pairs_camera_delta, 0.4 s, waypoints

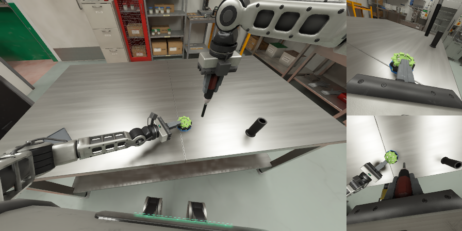R 136 -98 423, 0 65 76, 99 -11 9, 30. L 25 40 586, 85 -24 48, 50 66 -55, 0. Base. Head 5 50. Camera 520, 0 -64 -77

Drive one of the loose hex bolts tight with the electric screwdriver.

R: position x=-65 y=-13 z=+38 rotation rx=+0.7 ry=+1.3 rz=+1.3 grip=-10 | L: position x=+0 y=+0 z=+0 grip=+1
